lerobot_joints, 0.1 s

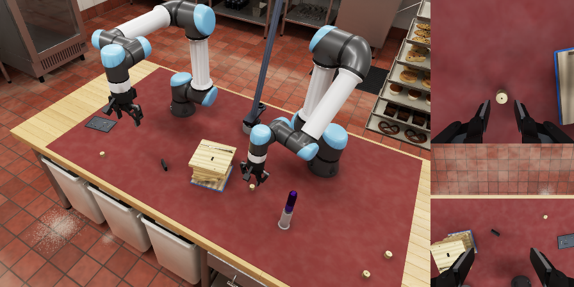R joints 1 5 83 88 90 1, 590 -279 360, -1 0 -100, 0 -100 0, 85. L joints 17 0 137 137 90 17, 369 184 62, 1 0 -100, 0 -100 0, 40. Camera 1221 484 1143, -62 -36 -70, -52 86 2
{"right_j1.pos": 0.5, "right_j2.pos": 5.4, "right_j3.pos": 82.5, "right_j4.pos": 88.0, "right_j5.pos": 90.0, "right_j6.pos": 0.5, "right_grip.pos": 100, "left_j1.pos": 17.3, "left_j2.pos": -0.4, "left_j3.pos": 137.3, "left_j4.pos": 136.9, "left_j5.pos": 89.9, "left_j6.pos": 17.3, "left_grip.pos": 47}

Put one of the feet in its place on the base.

{"right_j1.pos": 0.5, "right_j2.pos": 5.5, "right_j3.pos": 82.5, "right_j4.pos": 88.0, "right_j5.pos": 90.0, "right_j6.pos": 0.5, "right_grip.pos": 100, "left_j1.pos": 17.3, "left_j2.pos": 0.0, "left_j3.pos": 137.5, "left_j4.pos": 137.5, "left_j5.pos": 90.0, "left_j6.pos": 17.3, "left_grip.pos": 47}
